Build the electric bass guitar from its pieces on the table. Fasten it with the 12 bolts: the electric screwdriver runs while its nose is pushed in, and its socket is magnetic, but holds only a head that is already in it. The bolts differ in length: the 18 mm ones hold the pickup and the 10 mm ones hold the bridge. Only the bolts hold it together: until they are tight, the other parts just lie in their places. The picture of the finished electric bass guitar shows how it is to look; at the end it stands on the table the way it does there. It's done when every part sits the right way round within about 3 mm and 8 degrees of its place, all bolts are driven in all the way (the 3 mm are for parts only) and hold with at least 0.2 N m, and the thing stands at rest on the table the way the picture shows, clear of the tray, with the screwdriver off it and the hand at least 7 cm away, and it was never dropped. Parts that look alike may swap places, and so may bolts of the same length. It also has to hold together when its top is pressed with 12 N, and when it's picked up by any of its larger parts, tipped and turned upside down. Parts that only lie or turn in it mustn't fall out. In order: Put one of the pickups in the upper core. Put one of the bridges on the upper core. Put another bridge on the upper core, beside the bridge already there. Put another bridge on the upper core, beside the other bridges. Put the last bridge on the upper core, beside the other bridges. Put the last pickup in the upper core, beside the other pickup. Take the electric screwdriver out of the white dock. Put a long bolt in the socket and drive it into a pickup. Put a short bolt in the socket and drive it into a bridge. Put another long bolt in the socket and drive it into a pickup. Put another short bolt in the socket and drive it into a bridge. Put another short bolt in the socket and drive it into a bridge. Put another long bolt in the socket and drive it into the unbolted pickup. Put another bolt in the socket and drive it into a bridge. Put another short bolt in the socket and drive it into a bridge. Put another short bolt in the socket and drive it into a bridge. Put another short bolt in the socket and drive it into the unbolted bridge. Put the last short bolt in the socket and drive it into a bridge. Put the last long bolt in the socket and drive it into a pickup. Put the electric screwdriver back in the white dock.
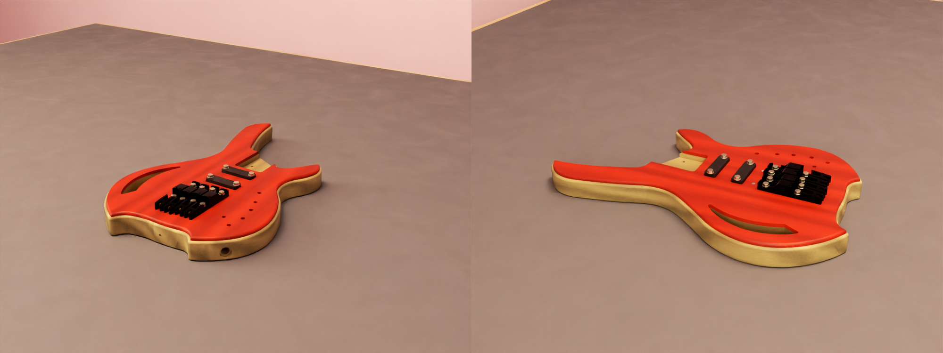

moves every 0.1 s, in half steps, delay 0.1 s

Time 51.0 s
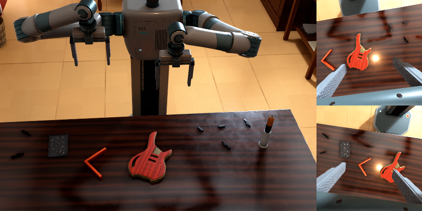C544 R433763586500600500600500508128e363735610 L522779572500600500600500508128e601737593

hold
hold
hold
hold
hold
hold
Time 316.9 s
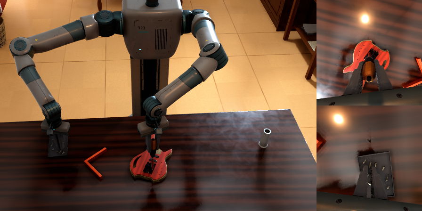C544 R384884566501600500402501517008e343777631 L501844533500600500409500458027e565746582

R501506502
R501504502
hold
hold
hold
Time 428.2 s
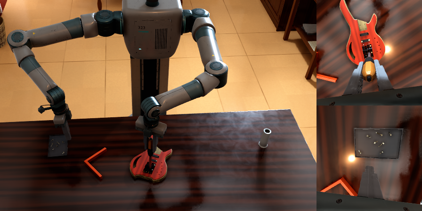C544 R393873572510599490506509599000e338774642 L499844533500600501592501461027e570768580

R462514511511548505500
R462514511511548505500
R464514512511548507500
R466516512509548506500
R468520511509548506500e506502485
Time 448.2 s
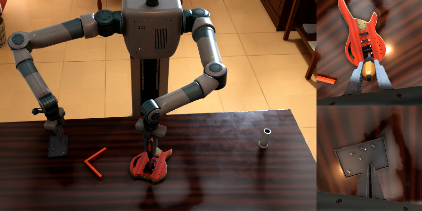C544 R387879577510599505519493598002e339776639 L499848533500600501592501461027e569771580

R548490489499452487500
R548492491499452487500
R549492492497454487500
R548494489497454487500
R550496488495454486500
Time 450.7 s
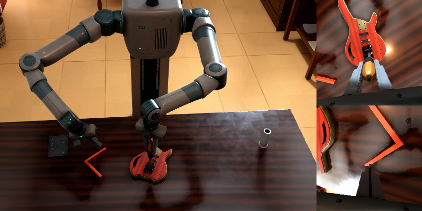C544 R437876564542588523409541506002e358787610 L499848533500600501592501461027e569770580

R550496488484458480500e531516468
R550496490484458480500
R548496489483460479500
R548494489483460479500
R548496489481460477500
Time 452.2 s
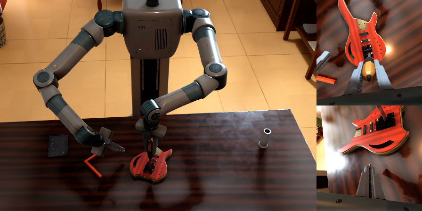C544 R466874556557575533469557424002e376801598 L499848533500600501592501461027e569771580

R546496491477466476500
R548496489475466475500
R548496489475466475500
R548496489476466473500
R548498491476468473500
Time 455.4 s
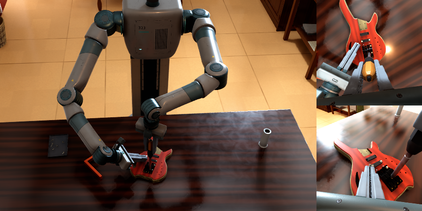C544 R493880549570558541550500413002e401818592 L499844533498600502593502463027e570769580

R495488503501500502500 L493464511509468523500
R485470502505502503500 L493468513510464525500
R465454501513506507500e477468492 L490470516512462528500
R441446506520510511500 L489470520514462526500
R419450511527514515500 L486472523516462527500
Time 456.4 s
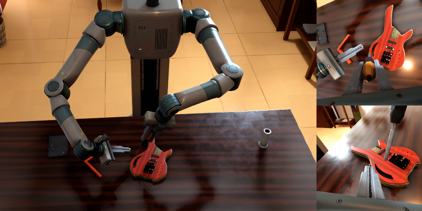C544 R468867552568557547534532412002e385808595 L493833540460591511591538518027e588775584

R454484511516508510500 L483482529525466525500
L481486526527468525500
L482492522525470523500
L481500518522476518500
L483506512516482512500
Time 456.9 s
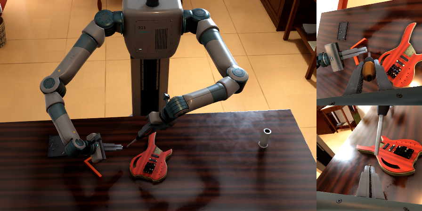C544 R462865553567556548529540413002e382806596 L489831545443581516577545545027e594782587

L485510509
L488510507
L492508506
L495504505
L499502504
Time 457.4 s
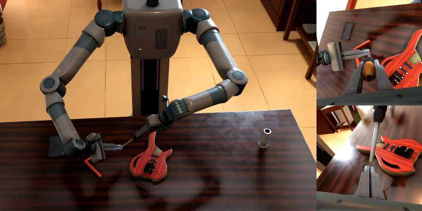C544 R462865553567556548529540413002e382806596 L486833546440579516574546550027e594785587

hold
hold
L501496502
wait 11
L501498504
L498502508
L496504507
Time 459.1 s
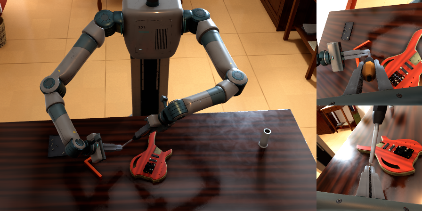C544 R462865553567556548529540413002e382806596 L486834546440579516574546550027e593785587

L496504507
L497502505
hold
L499500504
R501496502
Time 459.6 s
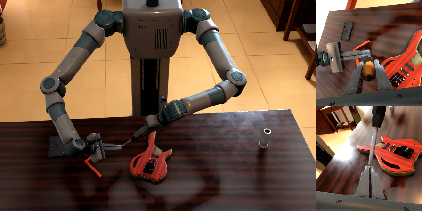C544 R462865553567556548529540413002e382806596 L485835547440579516574546550027e593786587

hold
hold
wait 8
L501498502504494499500
L501500504513482497500
L501500504526466494500
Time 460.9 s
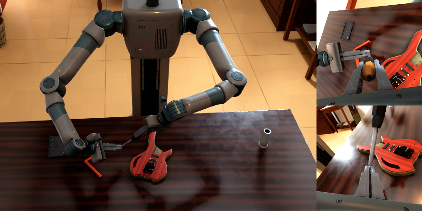C544 R462865553567556548529540413002e382806596 L484835547440579516573545551027e593786587

L501500504535452490500e497486497
L499500504544444488500
L500498502547438487500
L500500502549438485500
L501498502549436485500
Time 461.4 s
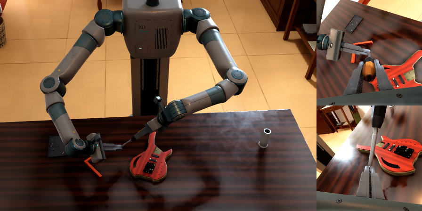C544 R462866553567556548529540413002e382806596 L484836547440579516550521584027e593783587

L501498502548436487500
L501498504547436487500
L501498504547436487500
L501498504549436485500
L501498502538452489500
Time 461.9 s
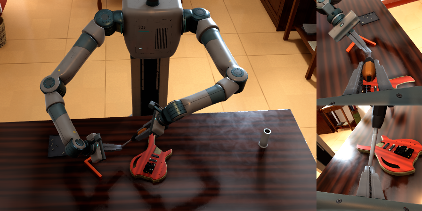C544 R462866553567557548529540413001e382806596 L484835547440579516507485599027e594779586

L500498502517478496500
L499500504500500500500
L501500504491510502500
L501500504491510502500
hold
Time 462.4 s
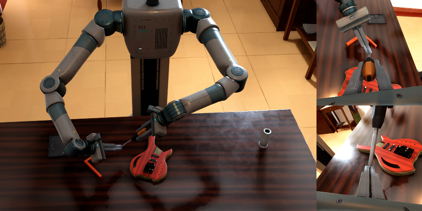C544 R462866553567557548529540413002e382806596 L484835547441579516494476597027e593779586

L501500502498504501500
hold
hold
L499500504
hold
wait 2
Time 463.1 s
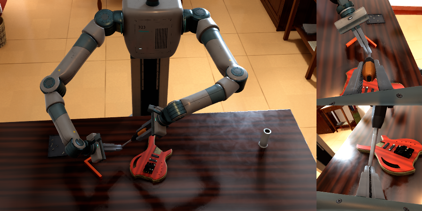C544 R462866553567557548529540413002e382806596 L484836547440579517497477597027e593779586

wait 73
R503496503500500498514
R503496503500500498508
R501498502
hold
R501498502500500500497
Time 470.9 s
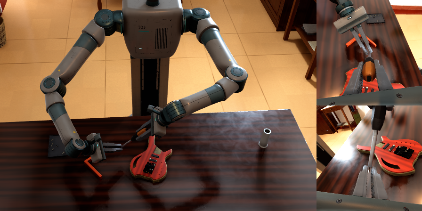C544 R462865553567556548530540413010e382806596 L484836547441579517497477597027e593779586

hold
R492496498498498501500 L508488500498500500500e500488498
R472490489496498501500 L519476499497500495500
R446488485487494503500 L535468499497500487500
R424486489476488504505 L549468504494500476500
R412492499465482508495 L557480510492500465500
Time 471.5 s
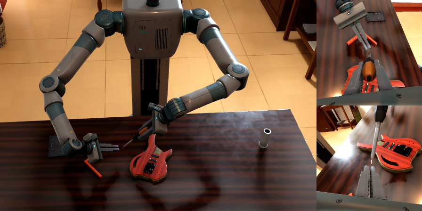C544 R455864551565560547532535412008e380804597 L488833546446583515495479598027e594773586

R405500509461476509500 L562490517487500460500
R403506519461474509500 L565498522488500456500
R403510525461472509500 L566504525488500456500
R402512529462472511500 L566510525488500456500
R402512531464470512500e441468547 L562516526488500456500
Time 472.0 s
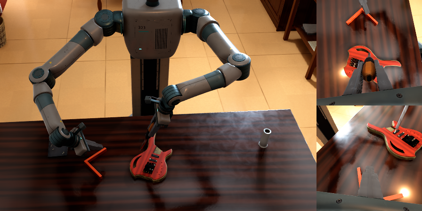C544 R434866554553575538547512412000e366798606 L501833550474596507490490599027e594759586

R402512531464470514500 L554522524488500458500
R402512531466470514500 L541526516491500463500
R401512533466468514500 L529528509493500471500
R402512531468466515500 L516526504
R403512532469466515500 L507520504
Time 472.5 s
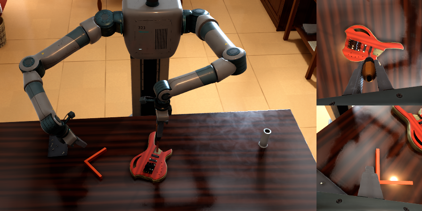C544 R413869560538588527565496424000e353791618 L509839553499600501489499599027e587753584

R403512532471466516500 L505514503
R403514534473466518500 L503508505
R401512535473464518500
R401512535472464520500 L501502504
R399512533474464520500
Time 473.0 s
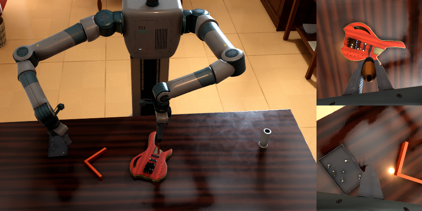C544 R392872566521597516583491445000e344786632 L509841553499600500489499599027e587754584

R402516531476464521500
R406520528478464521500
R417528527480464522500
R433538522483468520500
R453540515488476516500
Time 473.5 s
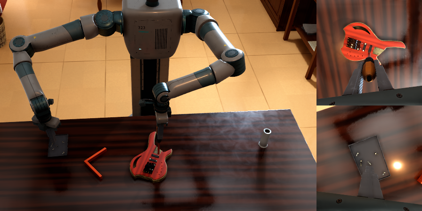C544 R373878572504600503595497469000e338782644 L509842553499600500489499599027e587755584

R475536508
R491526504
R500518502
R501510502
hold
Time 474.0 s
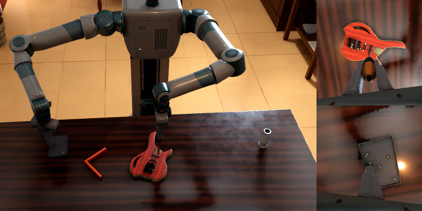C544 R370884572500600501597500474000e338783644 L509842553499600501489499599027e587755584

R501500502
hold
hold
hold
hold
hold
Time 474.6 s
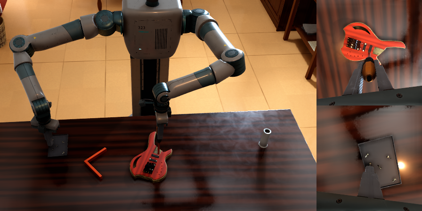C544 R370884572500600501597500474000e338783644 L509842553499600500489499599027e587755584

L501496502
hold
hold
hold
hold
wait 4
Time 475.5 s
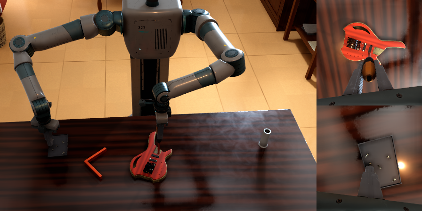C544 R370884572500600501597500474000e338783644 L509842553499600500489499599027e587755584

hold
hold
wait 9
L501500502
L502502500
L502506500
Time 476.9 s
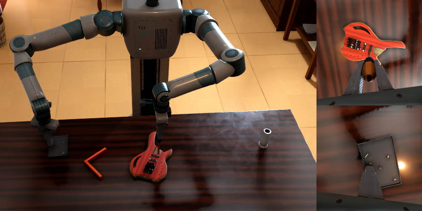C544 R370884572500600501597500474000e338783644 L509842553499600500489499599027e587755584

L501506502e492500498
Re501496494
L501502504
hold
hold
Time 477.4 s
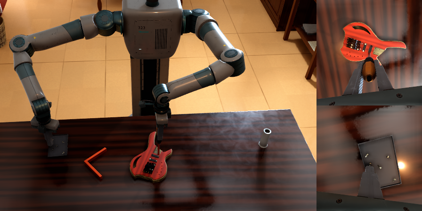C544 R370884572500600500597500474000e338782644 L509843553499600500489499599027e587755584

hold
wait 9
L504500501
L504504501
L504506501
L502506500
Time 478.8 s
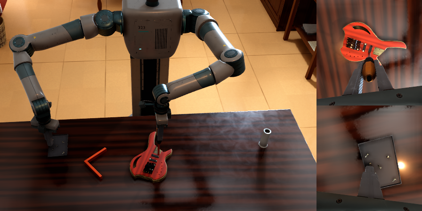C544 R370884572500600501597500474000e338782644 L509844553499600500489499599027e587755584

L500502500
L498500500
L500500500
hold
L502500500
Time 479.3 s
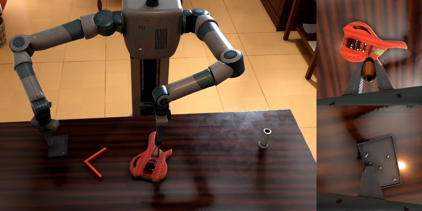C544 R370884572500600501597500474000e338782644 L509846553499600501489499599027e586756584

hold
L501498502
L501498502
hold
hold
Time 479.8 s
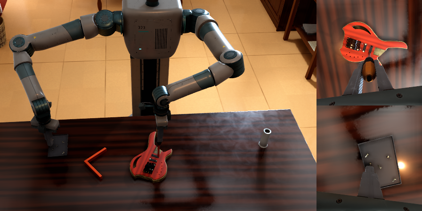C544 R370884572500600501597500474000e338782644 L509846553499600501489499599027e586756584

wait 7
R501500502 L503498503
R503504503 L503496505
R503508503 L504498507
R504510501 L504498507
R502510500 L501498504
L500496502
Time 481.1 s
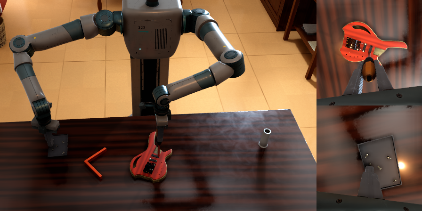C544 R370886572500600501597500474000e339783643 L509846553499600500489500599027e587756584

R503502505 L502496500
R504500509 L504496501
R503498511 L503496505
R503498511 L499496506
R503496511 L500498502
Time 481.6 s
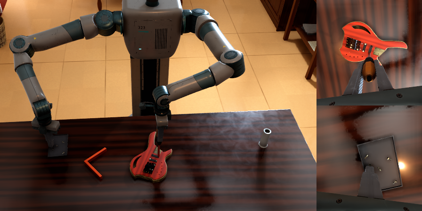C544 R370887573500600500597500474000e338783644 L509846553499600500489499599027e587756584

R503498513 L500498498
R503496513 L502498500
R505496514
R505496512 L503498505
R505496512
